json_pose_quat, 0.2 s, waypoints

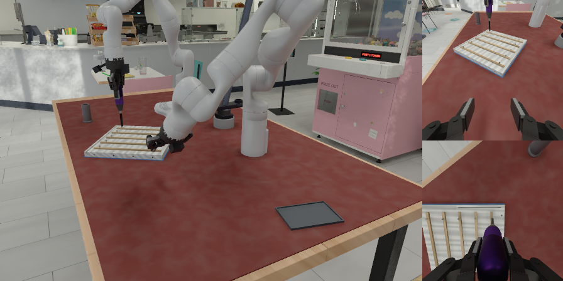R 456 -119 187, -1 0 -100, -55 -83 1, 35. L 434 380 119, 0 -77 -64, -100 0 0, 60. Camera 730 1251 489, -44 -82 -36, -88 47 0
{"right": {"position": [0.456, -0.119, 0.187], "rotation": [0.001, 0.957, -0.290, -0.007], "gripper": 0.035}, "left": {"position": [0.434, 0.380, 0.119], "rotation": [0.300, 0.642, -0.639, 0.300], "gripper": 0.060}}

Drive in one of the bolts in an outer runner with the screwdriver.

{"right": {"position": [0.457, -0.119, 0.188], "rotation": [-0.004, 0.957, -0.289, 0.000], "gripper": 0.000}, "left": {"rotation": [0.297, 0.644, -0.640, 0.296]}}
